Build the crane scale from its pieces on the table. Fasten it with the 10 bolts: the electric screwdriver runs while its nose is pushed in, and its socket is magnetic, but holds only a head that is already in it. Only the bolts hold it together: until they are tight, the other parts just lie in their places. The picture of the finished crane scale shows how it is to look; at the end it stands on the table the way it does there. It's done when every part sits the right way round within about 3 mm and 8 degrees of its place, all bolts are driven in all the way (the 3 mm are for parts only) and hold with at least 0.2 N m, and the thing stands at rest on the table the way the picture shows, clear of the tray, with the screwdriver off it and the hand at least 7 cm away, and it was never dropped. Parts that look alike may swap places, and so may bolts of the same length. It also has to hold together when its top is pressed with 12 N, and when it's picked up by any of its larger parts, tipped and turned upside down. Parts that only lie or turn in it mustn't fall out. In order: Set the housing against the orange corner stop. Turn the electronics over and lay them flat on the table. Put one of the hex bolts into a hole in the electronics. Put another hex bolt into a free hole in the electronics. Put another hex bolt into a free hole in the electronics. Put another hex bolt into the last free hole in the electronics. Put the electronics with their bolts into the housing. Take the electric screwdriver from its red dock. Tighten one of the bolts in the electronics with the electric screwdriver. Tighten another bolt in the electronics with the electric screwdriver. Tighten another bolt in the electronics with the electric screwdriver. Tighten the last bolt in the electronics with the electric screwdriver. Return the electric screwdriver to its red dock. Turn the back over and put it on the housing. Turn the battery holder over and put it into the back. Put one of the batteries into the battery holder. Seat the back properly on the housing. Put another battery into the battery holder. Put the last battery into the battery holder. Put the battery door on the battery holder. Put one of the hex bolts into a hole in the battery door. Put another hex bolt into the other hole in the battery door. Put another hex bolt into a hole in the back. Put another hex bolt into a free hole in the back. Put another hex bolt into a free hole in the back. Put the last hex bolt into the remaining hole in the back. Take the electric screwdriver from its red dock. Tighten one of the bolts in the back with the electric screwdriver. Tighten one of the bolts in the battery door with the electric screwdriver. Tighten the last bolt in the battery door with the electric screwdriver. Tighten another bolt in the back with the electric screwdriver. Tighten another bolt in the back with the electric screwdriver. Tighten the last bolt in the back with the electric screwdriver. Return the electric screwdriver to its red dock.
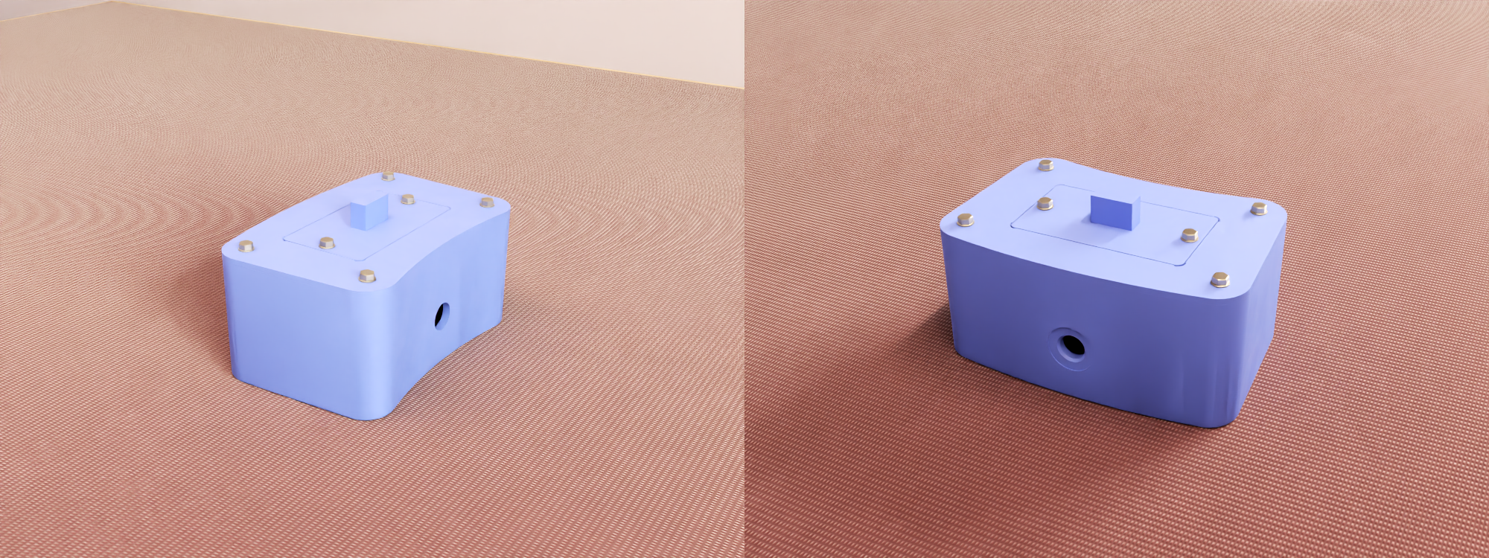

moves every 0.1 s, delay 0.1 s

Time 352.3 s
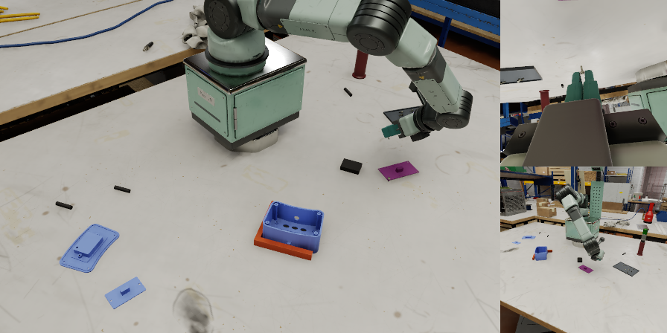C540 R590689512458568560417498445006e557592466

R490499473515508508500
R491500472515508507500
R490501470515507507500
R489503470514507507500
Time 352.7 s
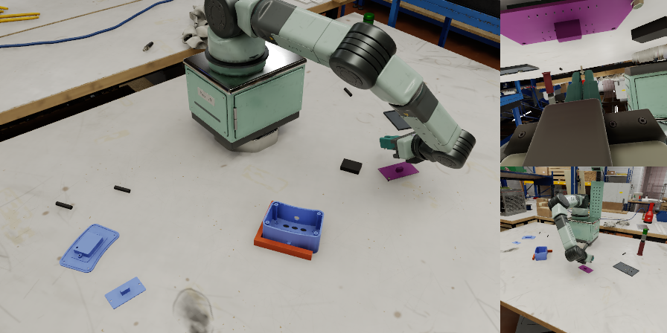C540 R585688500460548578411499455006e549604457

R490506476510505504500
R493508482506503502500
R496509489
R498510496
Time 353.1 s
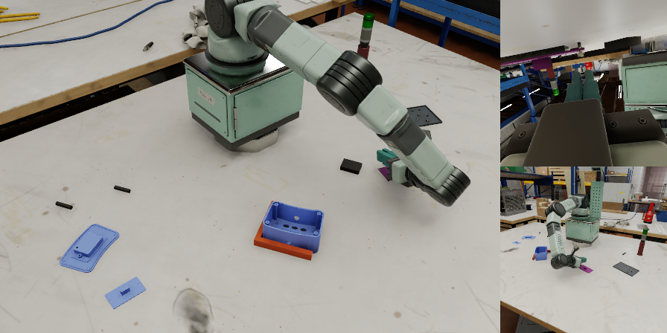C540 R581690489464532587408500462006e544616453

R499507500
hold
hold
hold
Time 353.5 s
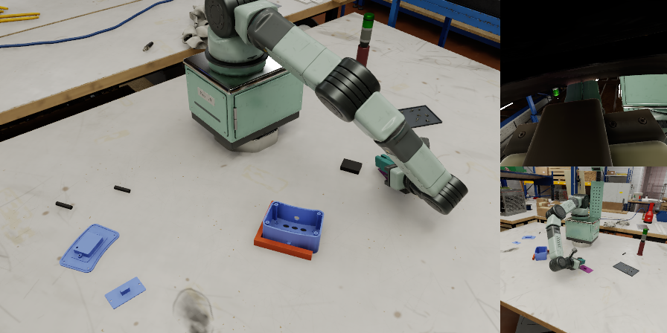C540 R581693488464532587408500462006e544619454

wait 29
R501502499
R502504498
R501504499
R500503500
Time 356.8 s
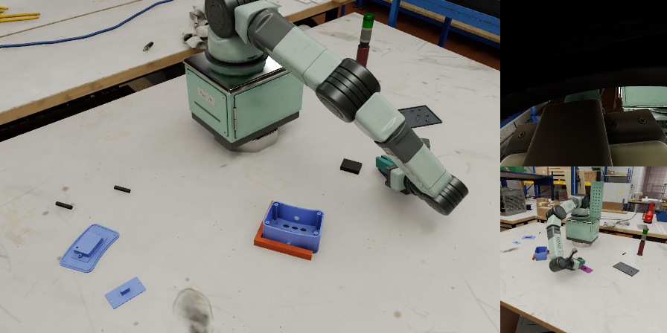C540 R581693487464532587408500462006e545620454

R501503500
hold
R501501500
R500501501
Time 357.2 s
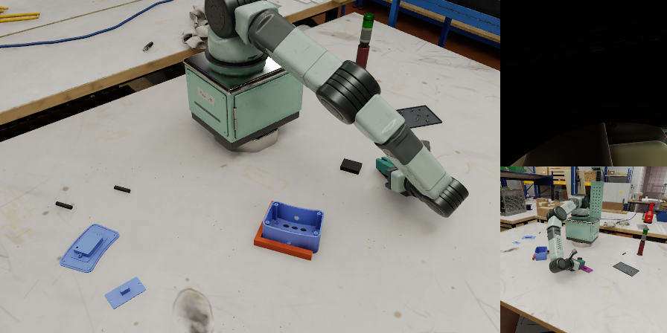C540 R581694487464532587408500462006e545621455

R499500501
R498500500
R499500499
R500500499
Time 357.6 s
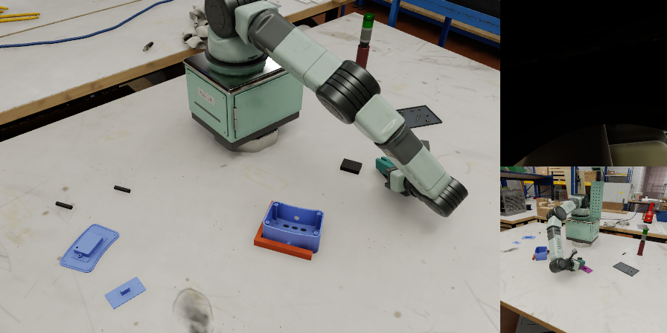C540 R581695488464532587408500462006e545621455

hold
R501500500
R501500501
hold
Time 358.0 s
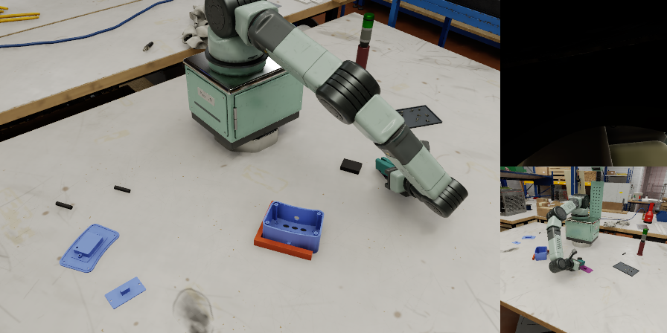C540 R581695487464532587408500462006e545621455

R500500501
hold
R500501499
R500502499
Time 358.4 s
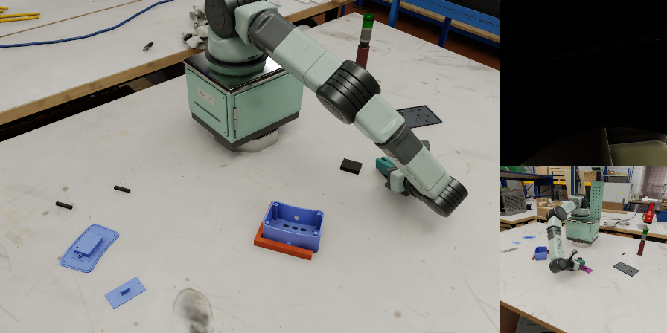C540 R581695488464532587408500462006e545621455

hold
hold
hold
hold
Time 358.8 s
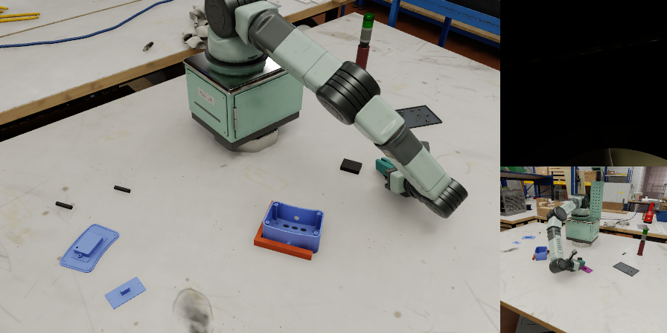C540 R581695487464532587408500462006e545622455

hold
hold
hold
hold
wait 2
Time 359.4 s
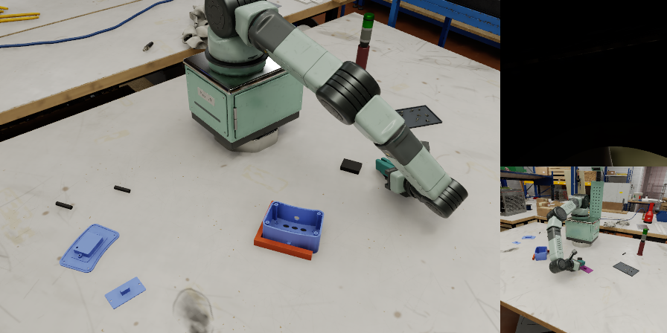C540 R581695487464532587408500462006e545622455

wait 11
R500501500
R500502500501500500505
hold
R500500500
hold
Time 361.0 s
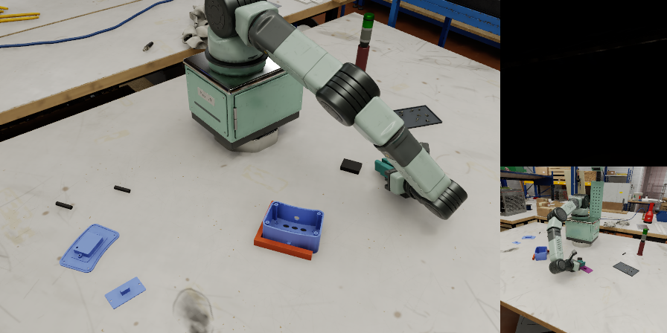C540 R581696487464531588408500462011e545623455

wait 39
R500495500
R501488501499499500500
R508483510496496499500
R515482520494493497500e513475507
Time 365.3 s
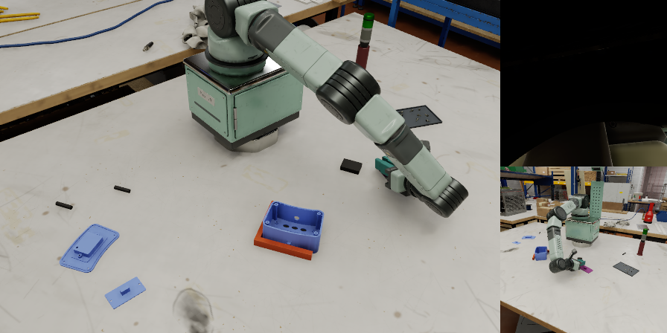C540 R581693488463532587408500461011e545620455

R517487525491490495500
R515494523489488494500
R514497521488487493500
R514498520489487492500
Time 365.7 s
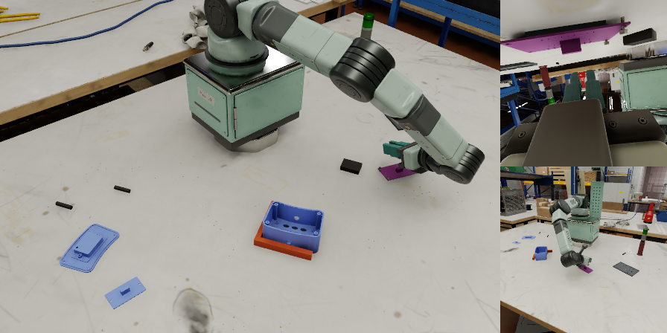C540 R588688497454545577414500449011e553610460

R514499520489487491500
R515500521489486491500
R516501520490486490500
R516501519491487490500
